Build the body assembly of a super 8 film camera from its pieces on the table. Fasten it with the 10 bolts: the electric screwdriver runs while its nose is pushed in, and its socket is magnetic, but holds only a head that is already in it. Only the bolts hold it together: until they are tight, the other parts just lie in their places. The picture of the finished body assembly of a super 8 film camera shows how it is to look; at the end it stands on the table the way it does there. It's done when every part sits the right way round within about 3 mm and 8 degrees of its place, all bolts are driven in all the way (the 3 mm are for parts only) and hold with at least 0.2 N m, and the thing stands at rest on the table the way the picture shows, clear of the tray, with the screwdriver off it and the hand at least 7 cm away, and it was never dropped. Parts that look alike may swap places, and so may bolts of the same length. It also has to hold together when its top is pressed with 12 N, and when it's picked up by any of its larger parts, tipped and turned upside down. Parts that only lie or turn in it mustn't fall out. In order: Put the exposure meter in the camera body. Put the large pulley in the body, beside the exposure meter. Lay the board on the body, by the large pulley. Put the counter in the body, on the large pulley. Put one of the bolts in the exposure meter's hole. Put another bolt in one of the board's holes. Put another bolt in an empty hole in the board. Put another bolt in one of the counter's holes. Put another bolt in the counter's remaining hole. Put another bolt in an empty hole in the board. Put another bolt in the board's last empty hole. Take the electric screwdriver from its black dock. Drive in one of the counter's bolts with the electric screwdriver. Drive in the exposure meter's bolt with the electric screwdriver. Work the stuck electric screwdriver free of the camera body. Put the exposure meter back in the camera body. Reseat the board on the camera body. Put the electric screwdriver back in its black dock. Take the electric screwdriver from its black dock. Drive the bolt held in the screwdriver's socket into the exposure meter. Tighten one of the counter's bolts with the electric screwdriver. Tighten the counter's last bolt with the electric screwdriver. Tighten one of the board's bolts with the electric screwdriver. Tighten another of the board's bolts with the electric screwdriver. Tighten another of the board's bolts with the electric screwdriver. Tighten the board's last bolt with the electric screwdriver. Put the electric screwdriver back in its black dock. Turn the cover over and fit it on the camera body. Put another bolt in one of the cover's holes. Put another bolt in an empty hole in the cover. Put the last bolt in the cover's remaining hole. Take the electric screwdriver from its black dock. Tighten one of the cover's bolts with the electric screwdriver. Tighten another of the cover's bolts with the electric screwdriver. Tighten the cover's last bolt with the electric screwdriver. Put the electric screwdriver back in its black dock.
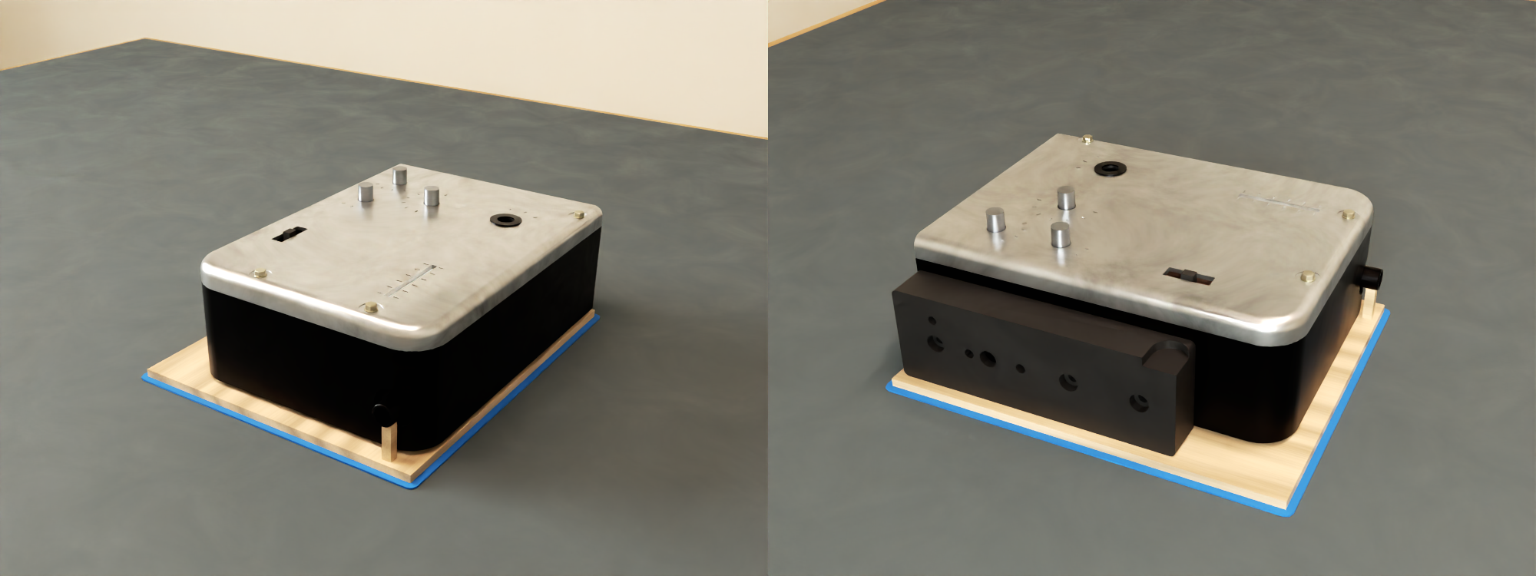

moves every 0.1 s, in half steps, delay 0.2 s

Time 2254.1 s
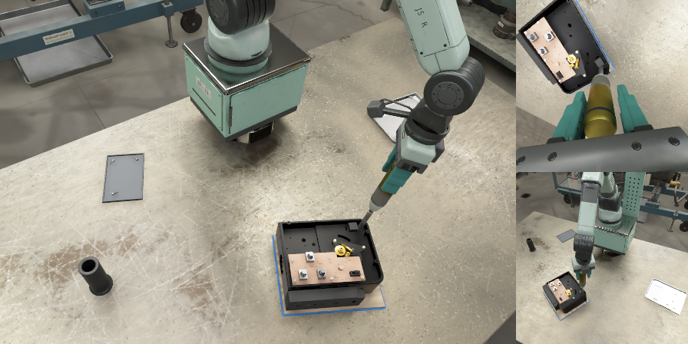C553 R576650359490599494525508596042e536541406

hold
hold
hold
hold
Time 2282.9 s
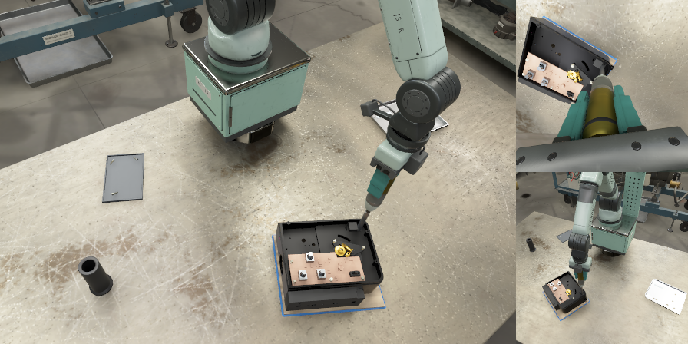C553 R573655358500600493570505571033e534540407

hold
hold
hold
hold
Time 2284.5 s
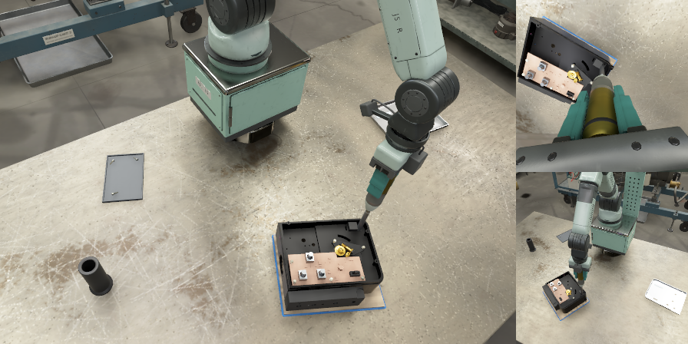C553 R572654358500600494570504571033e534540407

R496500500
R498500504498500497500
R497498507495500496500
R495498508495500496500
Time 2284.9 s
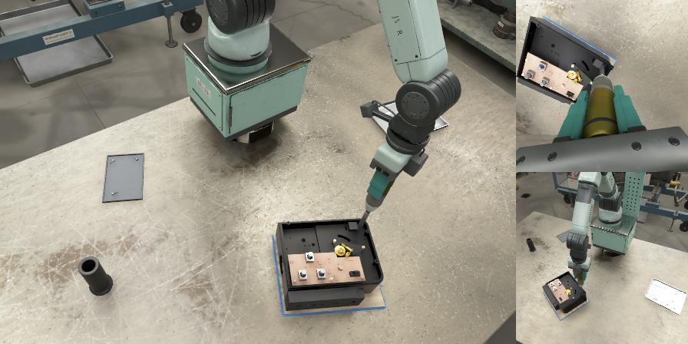C553 R572654357500600495570504571033e534540406

R497500507
hold
R497498499
R497498495504502495500
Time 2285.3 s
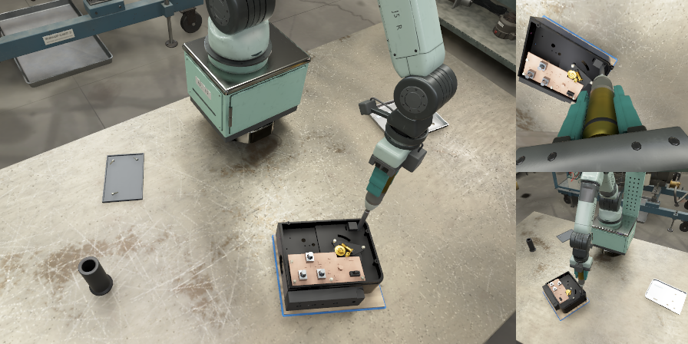C553 R572654359500600491570506571033e534539408

R497498492507502496500
R496498490508500497500
hold
hold
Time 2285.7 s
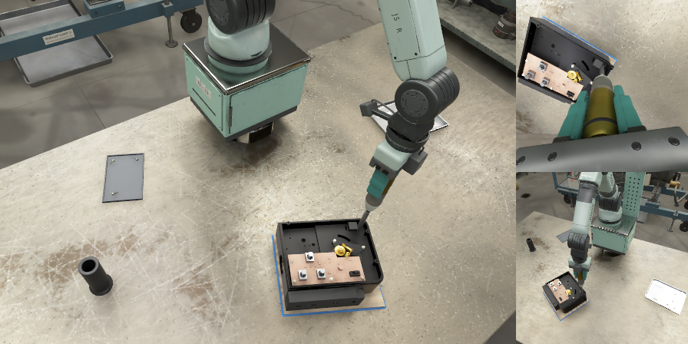C553 R572654358500600494570504571033e534540407

hold
R495498503500500496500
R496498505498500497500
hold
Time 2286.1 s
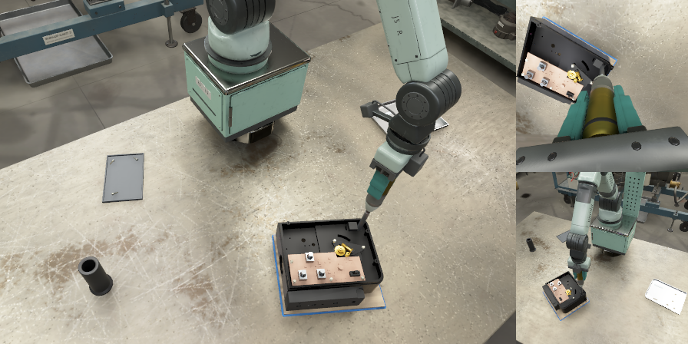C553 R572654357500600495570503571033e534540406

hold
hold
R497500499
hold
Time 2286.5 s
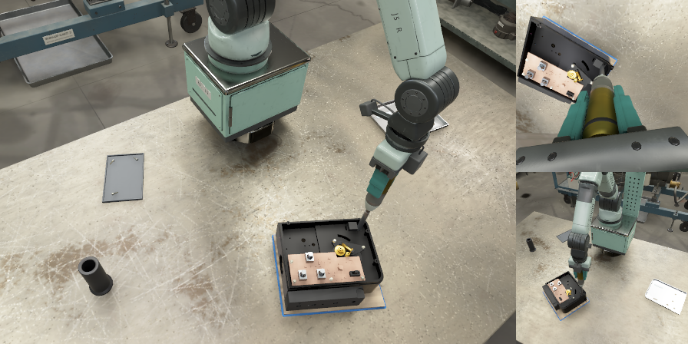C553 R572654358500600494570504571033e534539407

hold
hold
hold
hold
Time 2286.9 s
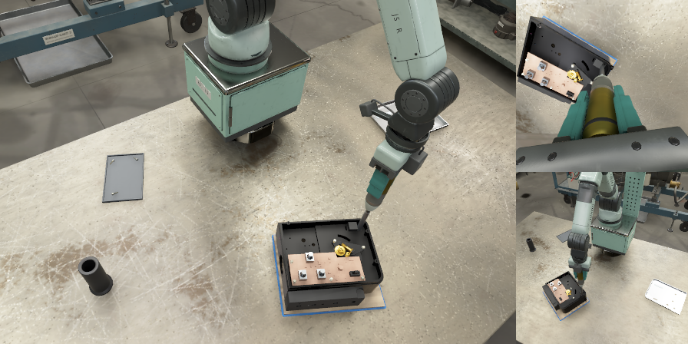C553 R572654358500600494570504572033e534540406

R497498502500502496500
R496498505497502495500
R496500505497500495500
hold
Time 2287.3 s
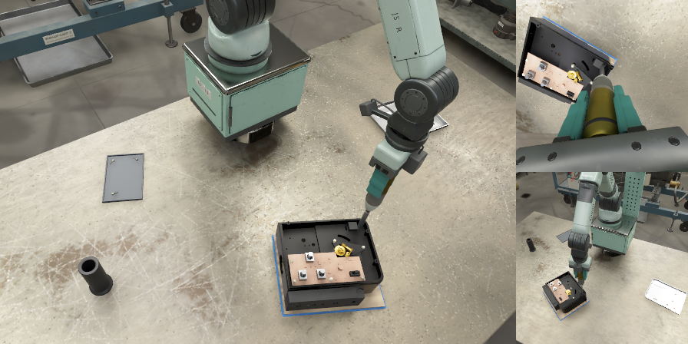C553 R572654358501600492570505571033e534539407

R497498499
R498496497503500498500
R497498492505500497500
R497498492508500497500
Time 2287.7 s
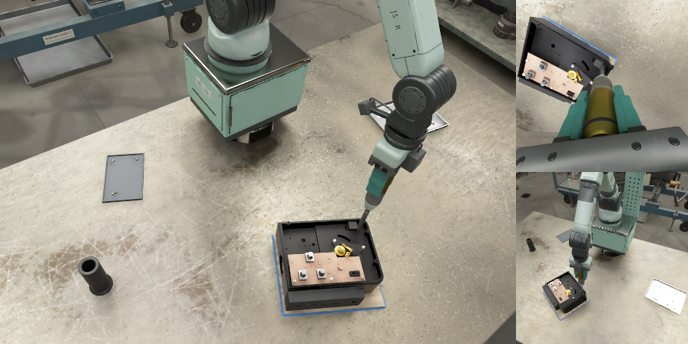C553 R572654358501600492570505571033e534539408

R497498492
hold
hold
R495498503500500496500
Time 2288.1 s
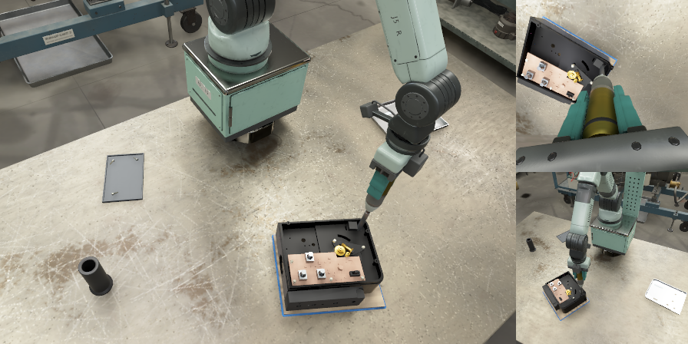C553 R572654357500600495570503571033e533540405

R494498506497500495500
R495500508495500496500
R497500507
R495498503498502497500
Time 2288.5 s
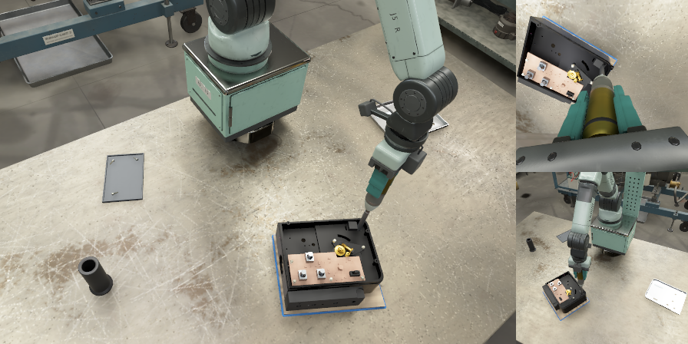C553 R572654358501600493570505572033e533539407

R496498500501502497500
R497498495505500497500
R497498492506500499500
R497498492508500497500
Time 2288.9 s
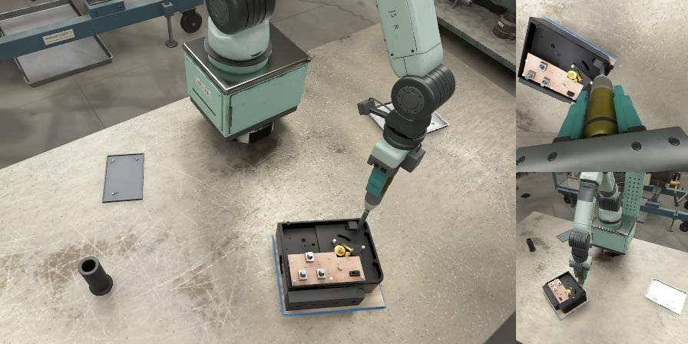C553 R572654358501600492570505571033e533539408

R497498492
R498500497503500498500
hold
R495498503500500496500
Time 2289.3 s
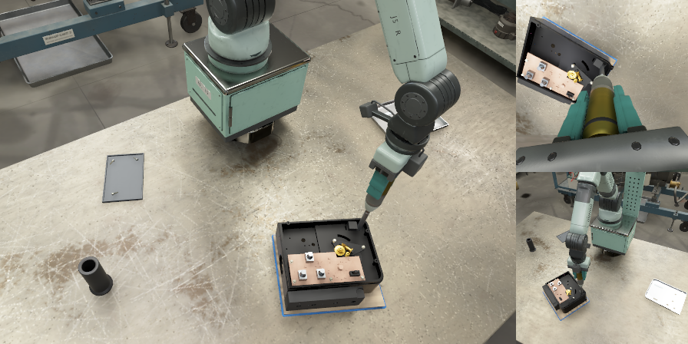C553 R572654357501600496570503571033e533540405

R495496503498500497500
R497498502
hold
hold
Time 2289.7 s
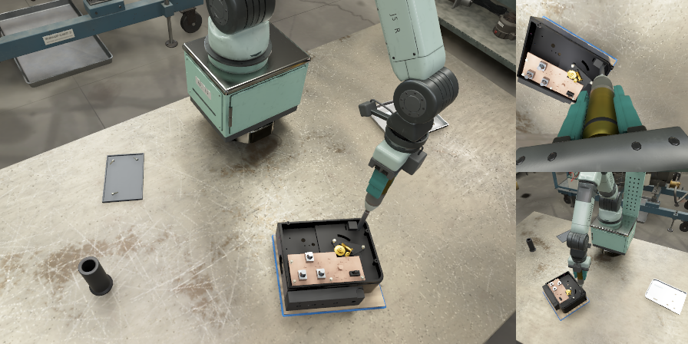C553 R572654358501600494570504572033e533539406

hold
hold
hold
hold
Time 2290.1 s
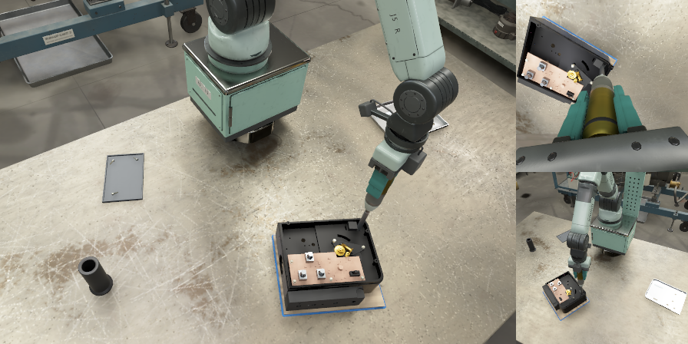C553 R572654358501600494570504572033e533539406

hold
hold
R496498500501502497500
R495498503498502497500
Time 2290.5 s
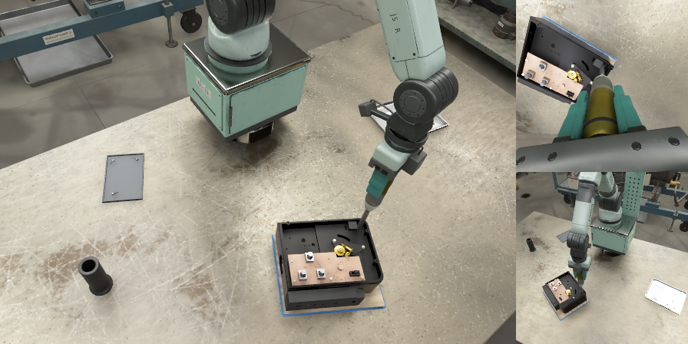C553 R572654358501600494570504572033e533539406

R496500505497500495500
R495498503498500497500
R496498500
R497498495503500498500
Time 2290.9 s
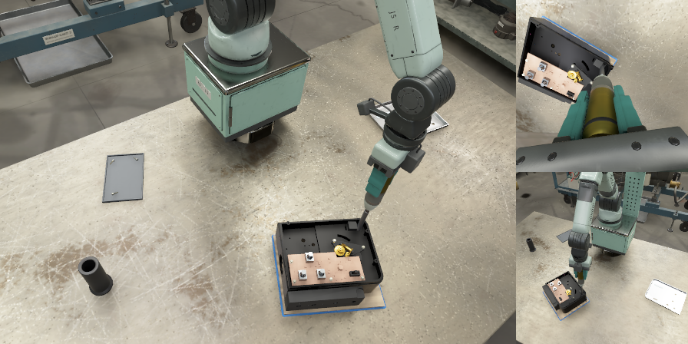C553 R572654358501600492570505571033e533539407

R497498492506500499500
R497498492506500499500
R497498492506500499500
hold
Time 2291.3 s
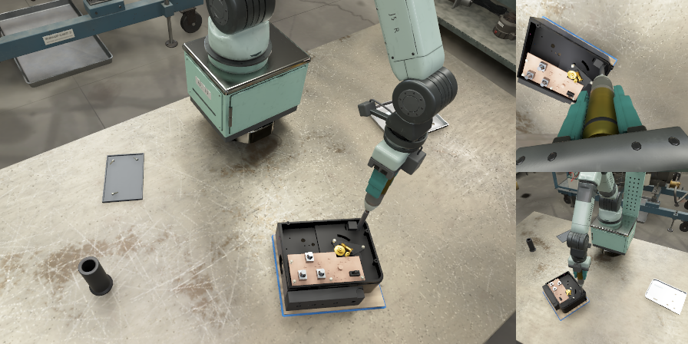C553 R572654358501600494570503571033e533539406

hold
R496498500500502496500
R495498503497502495500
R496498505495500496500
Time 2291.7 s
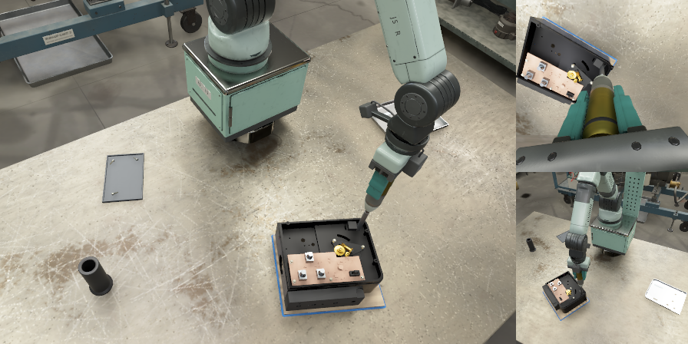C553 R572654357501600495570503571033e533540406

R496498505495500496500
R495498503
R496498500
R497498495502500496500
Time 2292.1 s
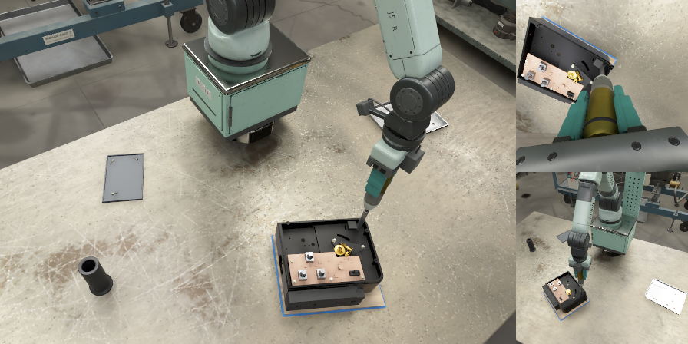C553 R571654358502600493570504571033e533539407

R498498489506500499500
R498498489506500499500
R499498491504502500500
R497498492
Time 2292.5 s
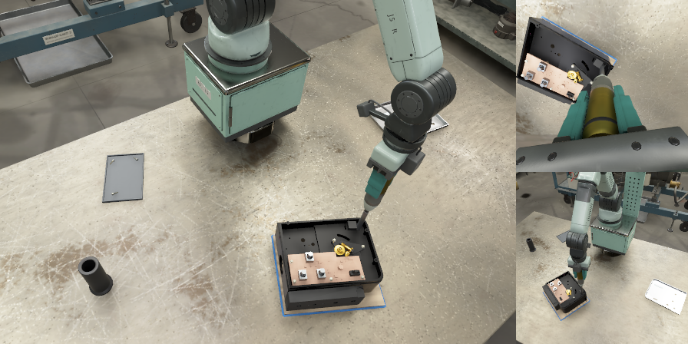C553 R572654358501600495570502572033e532539406

R497498495
R494498499498500497500
R494496501495500496500
hold
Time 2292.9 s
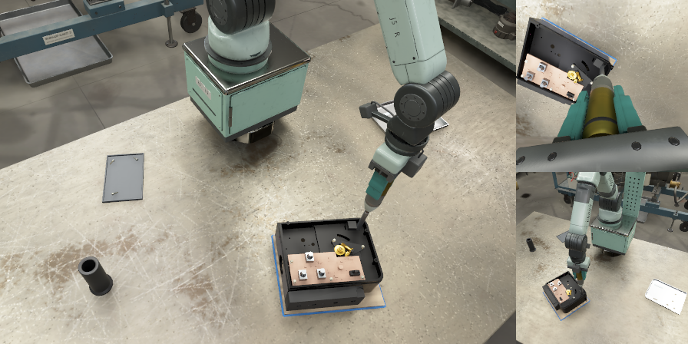C553 R572654357501600496570502571033e533540405

R496498498
hold
hold
hold
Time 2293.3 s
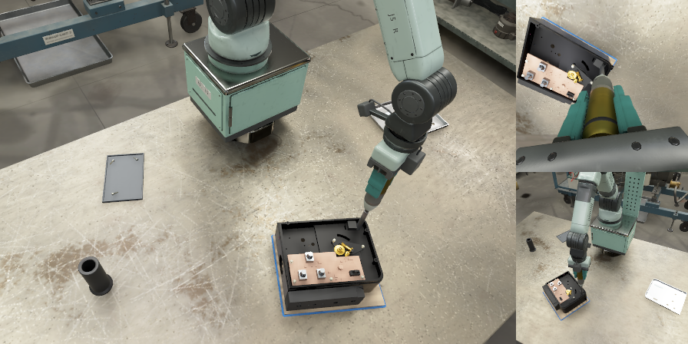C553 R572654358501600495570503571033e533539406

hold
hold
hold
hold
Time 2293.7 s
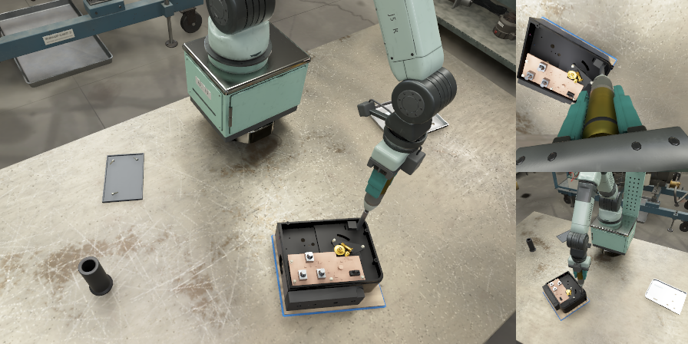C553 R572654358501600494570503571033e533539406

hold
R496498500498500497500
R495500503495500496500
hold
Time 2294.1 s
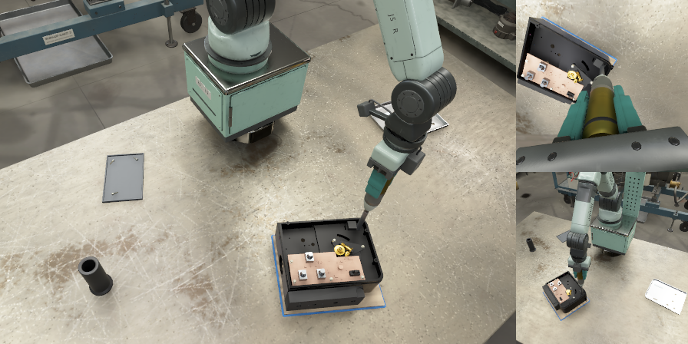C553 R571654358501600494570503571033e533539406

R494498499
R496496493501502497500
R496496490503502498500
R498498489506500499500
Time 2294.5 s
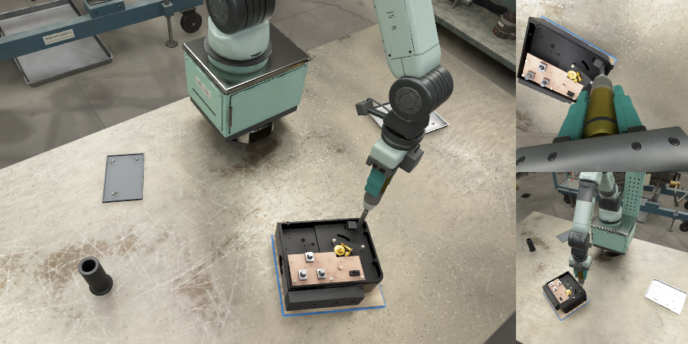C553 R571654359502600493570504571033e533539407

R498498489506500499500
R497498492
hold
R496498498498500497500
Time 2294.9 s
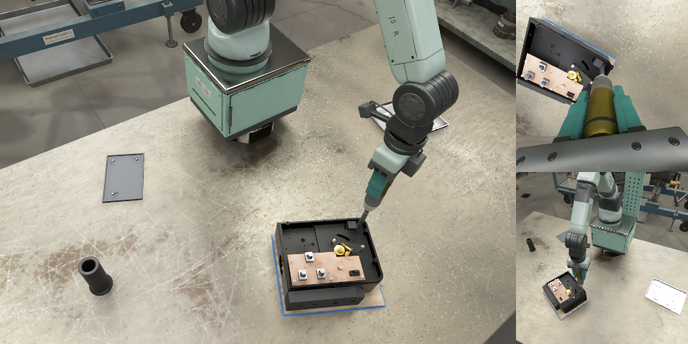C553 R572654357501600496570502571033e533540405

R494498501
R495498503495502496500
R493498504494502494500
R494498501
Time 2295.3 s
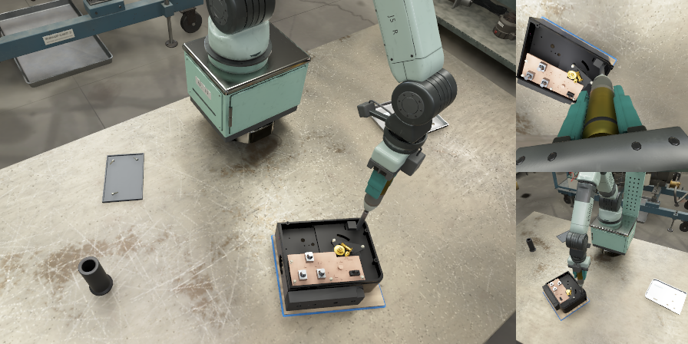C553 R571654358502600495570503571033e533539406

hold
R497498495502500499500
R499498491504500500500
R498498489506500499500
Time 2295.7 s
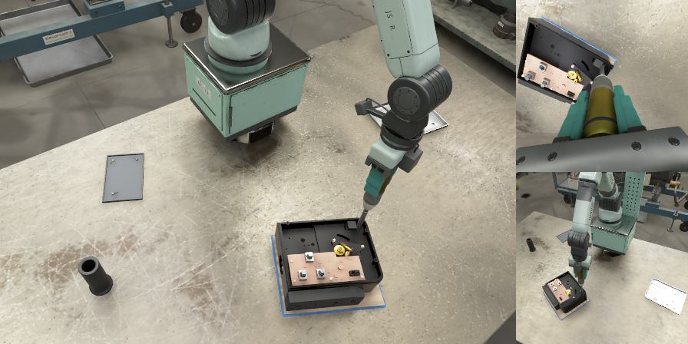C553 R571654358502600493570503571033e532539407

R498496489506500499500
R497498492
hold
R496498498498502497500
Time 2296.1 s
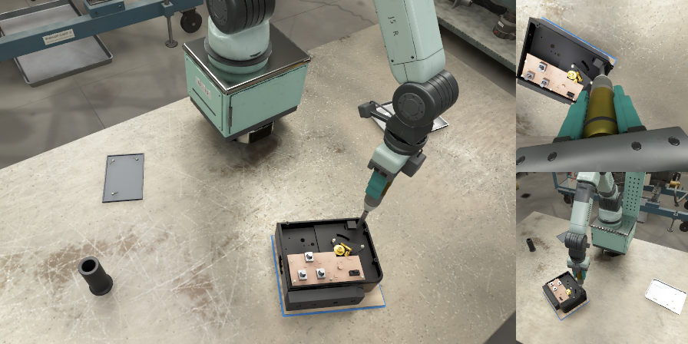C553 R571654357501600497570502572033e532540405

R494496501
R494496499498500497500
hold
R495498496
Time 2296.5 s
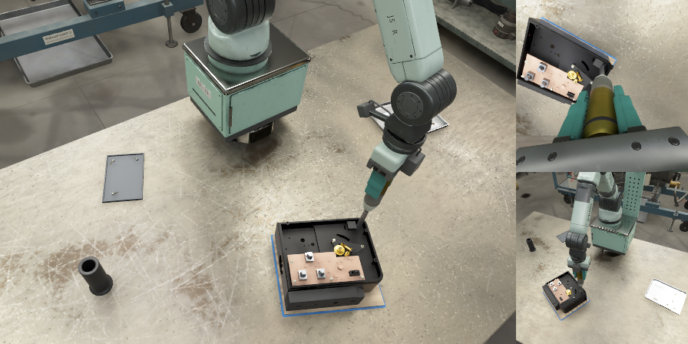C553 R571654358502600495570502571033e532539406

hold
hold
hold
hold
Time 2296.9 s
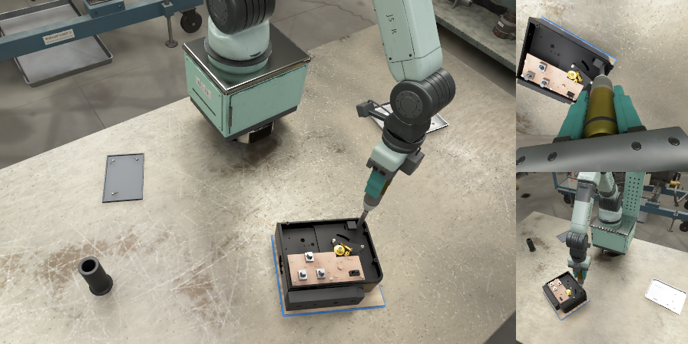C553 R571654358502600495570502572033e532539406

hold
hold
hold
R494498499498502497500
